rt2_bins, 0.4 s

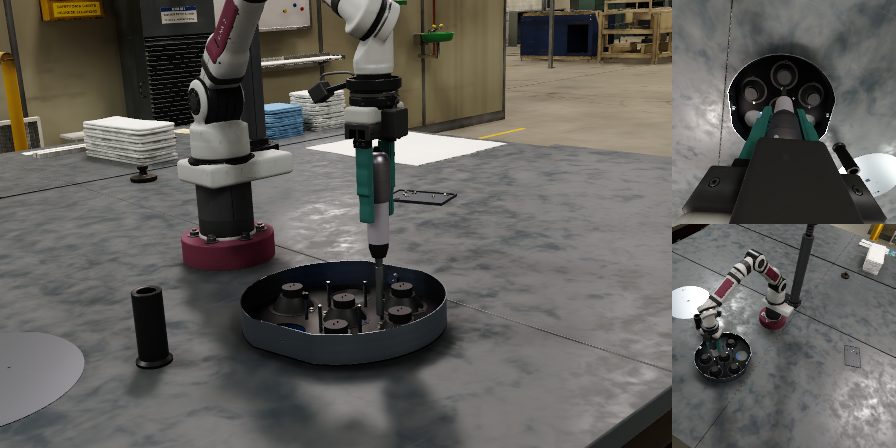R 459 -58 177, 0 -1 -100, 21 -98 1, 35. Camera 1169 -741 435, -73 63 -27, 66 75 -5

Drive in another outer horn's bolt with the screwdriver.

0 125 128 121 128 128 128 255
